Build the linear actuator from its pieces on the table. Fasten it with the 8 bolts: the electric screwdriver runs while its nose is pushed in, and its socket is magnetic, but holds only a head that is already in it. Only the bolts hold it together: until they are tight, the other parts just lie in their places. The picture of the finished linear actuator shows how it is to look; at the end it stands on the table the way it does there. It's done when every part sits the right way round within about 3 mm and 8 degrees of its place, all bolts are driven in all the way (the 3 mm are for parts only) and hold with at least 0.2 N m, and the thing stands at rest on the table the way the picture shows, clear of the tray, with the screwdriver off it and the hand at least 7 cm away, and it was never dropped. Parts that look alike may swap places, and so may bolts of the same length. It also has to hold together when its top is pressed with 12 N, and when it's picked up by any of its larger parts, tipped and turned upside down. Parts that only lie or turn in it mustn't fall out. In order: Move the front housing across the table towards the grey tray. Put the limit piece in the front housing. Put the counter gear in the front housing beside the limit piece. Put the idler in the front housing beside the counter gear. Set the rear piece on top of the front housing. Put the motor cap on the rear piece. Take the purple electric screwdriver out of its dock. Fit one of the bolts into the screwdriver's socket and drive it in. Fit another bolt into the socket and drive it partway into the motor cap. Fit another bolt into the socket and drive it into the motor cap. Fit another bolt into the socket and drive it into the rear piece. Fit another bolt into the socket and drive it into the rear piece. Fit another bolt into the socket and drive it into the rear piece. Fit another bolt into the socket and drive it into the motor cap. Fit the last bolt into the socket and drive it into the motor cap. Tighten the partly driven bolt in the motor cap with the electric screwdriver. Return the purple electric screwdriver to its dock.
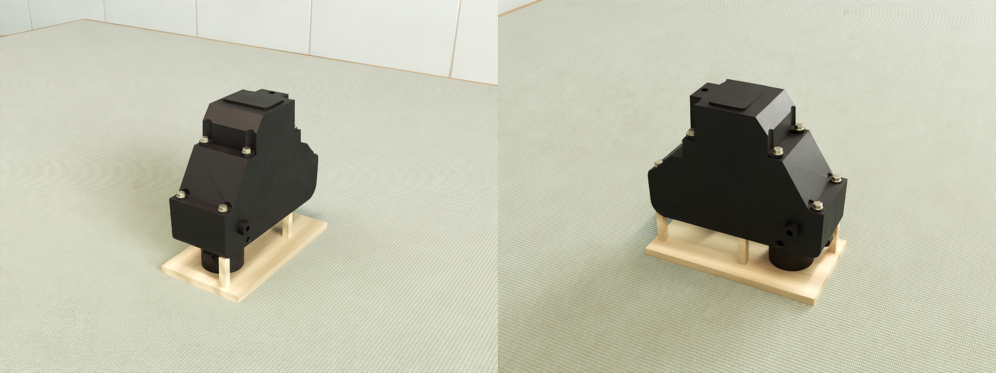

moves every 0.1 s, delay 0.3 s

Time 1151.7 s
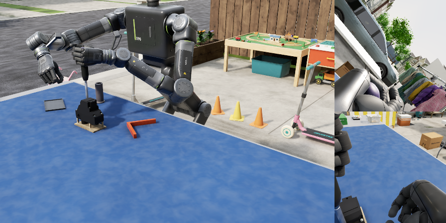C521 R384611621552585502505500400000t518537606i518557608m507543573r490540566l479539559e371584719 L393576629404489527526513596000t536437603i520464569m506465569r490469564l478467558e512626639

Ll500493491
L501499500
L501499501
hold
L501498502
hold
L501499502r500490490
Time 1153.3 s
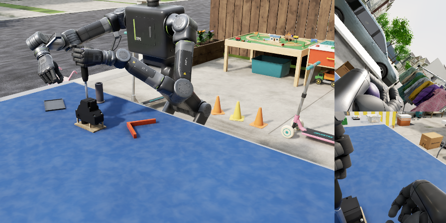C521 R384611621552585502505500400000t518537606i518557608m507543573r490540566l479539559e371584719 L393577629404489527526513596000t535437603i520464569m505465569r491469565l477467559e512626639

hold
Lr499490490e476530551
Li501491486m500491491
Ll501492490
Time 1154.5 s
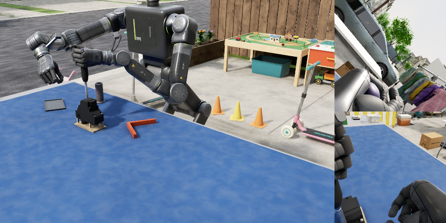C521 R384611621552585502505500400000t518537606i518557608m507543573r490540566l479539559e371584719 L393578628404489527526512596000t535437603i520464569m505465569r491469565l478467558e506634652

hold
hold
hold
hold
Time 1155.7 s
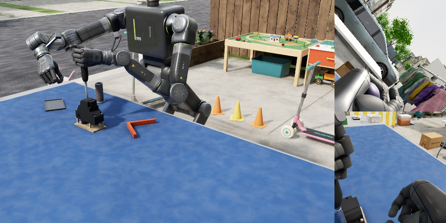C521 R383611621552585502505500400000t518537606i518557608m507543573r490540566l479539559e371584719 L393578628404489527526513596000t536437603i520464569m505465569r490469564l478467558e506634652

hold
Lm500490491
hold
Li501491486m499490491
hold
Ll500493491
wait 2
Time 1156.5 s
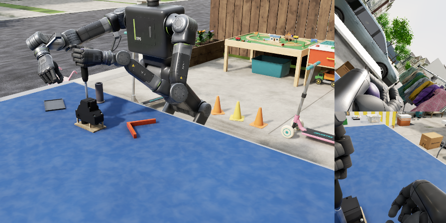C521 R383611621552585502505500400000t518537606i518557608m507543573r490540566l479539559e371584719 L393578628404489527526513596000t535437603i520464569m506465569r491469564l478467558e506634652

L501500502r500490490
L501502502
L500505502
L500506501
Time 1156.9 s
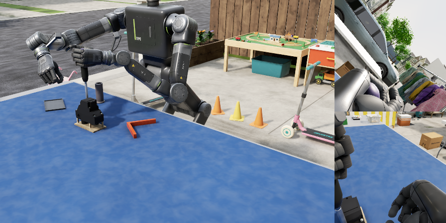C521 R383611621552585502505500400000t518537606i518557608m507543573r490540566l479539559e371584719 L393578628404489527526512596000t535437603i520464569m505465569r491469564l477467558e506634652

L500507501
L500508501
Lr499490490
L500506500
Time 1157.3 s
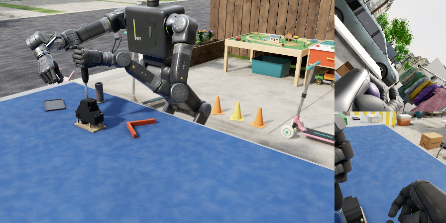C521 R384611621552585502505500400000t518537606i518557608m507543573r490540566l479539559e371584719 L393579629404490527526513596000t535437603i520464569m505465569r491469564l478467558e507634653

hold
hold
hold
hold
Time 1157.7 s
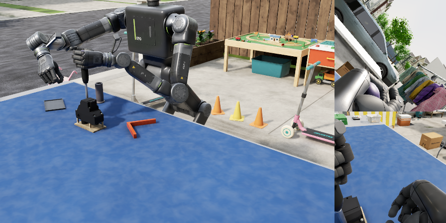C521 R384611621552585502505500400000t518537606i518557608m507543573r490540566l479539559e371584719 L393580629404490527526514596000t535437603i520464569m505465569r491469564l478467559e507635653

hold
L501505500l501493490e492510523
L501506500
hold
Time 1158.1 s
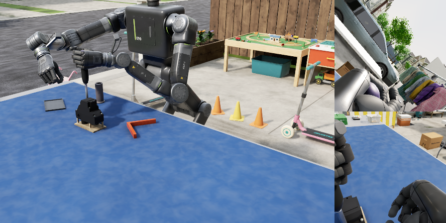C521 R383611621552585502505500400000t518537606i518557608m507543573r490540566l479539559e371584719 L393580629404490527526514596000t535437603i520464569m505465569r491469564l478467559e507635653

L500507500
hold
hold
Lm500490492r498490490
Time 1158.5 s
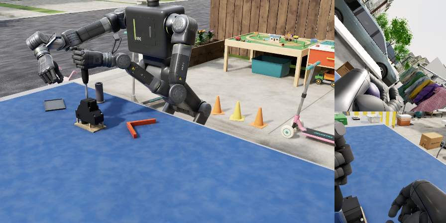C521 R383611622552585502505500400000t518537606i518557608m507543573r490540566l479539559e371584719 L393580629404490527526514596000t535437603i520464569m505465569r491469564l478467558e505637658

hold
L501507499
hold
hold
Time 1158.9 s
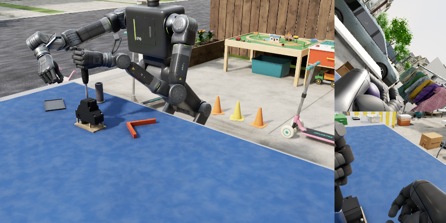C521 R383611622552585502505500400000t518537606i518557608m507543573r490540566l479539559e371584719 L393580629404490527526514596000t535437603i520464569m506465569r491469564l478467558e505637658

hold
hold
L500507500i501490487
Lr499490490
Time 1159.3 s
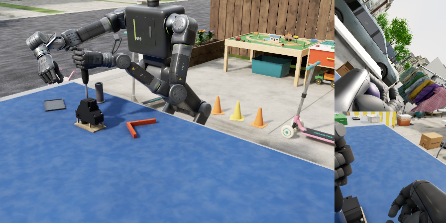C521 R384611622552585502505500400000t518537606i518557608m507543573r490540566l479539559e371584719 L393580629404490527526514596000t535437603i520464569m506465569r491469564l478467558e505637658

hold
L501507499
Lm500491491
hold
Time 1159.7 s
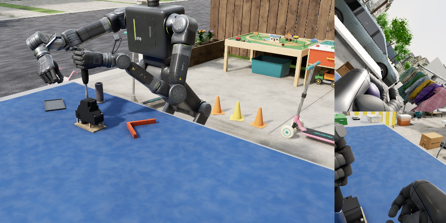C521 R384611622552585502505500400000t518537606i518557608m507543573r490540566l479539559e371584719 L393580629404490527526514596000t535437603i520464569m506465569r491469564l478467558e505637658

hold
hold
L500507500l500493491
hold
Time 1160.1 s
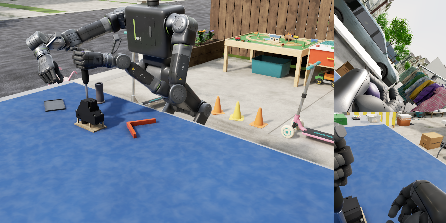C521 R384611622552585502505500400000t518537606i518557608m507543573r490540566l479539559e371584719 L393581629404490527526514596000t535437603i520464569m506465569r491469564l478467558e505637658

hold
L501507499l501493491
hold
hold
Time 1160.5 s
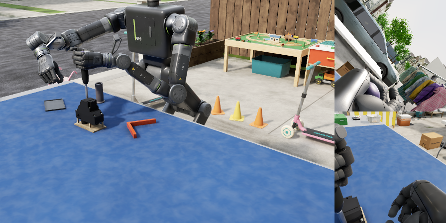C521 R384611622552585502505500400000t518537606i518557608m507543573r490540566l479539559e371584719 L393581629404490527526514596000t535437603i520464569m506465569r491469564l478467559e505637658

Lr500489491
hold
L500507500
Lr499490490
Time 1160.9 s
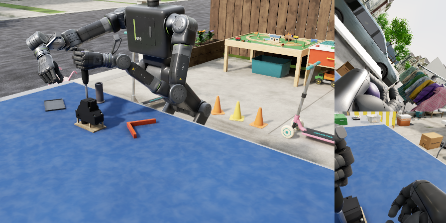C521 R383611622552585502505500400000t518537606i518557608m507543573r490540566l479539559e371584719 L393581629404490527526514596000t535437603i520464569m506465569r491469565l478467559e505637658

Li501491486
hold
L501507499
hold
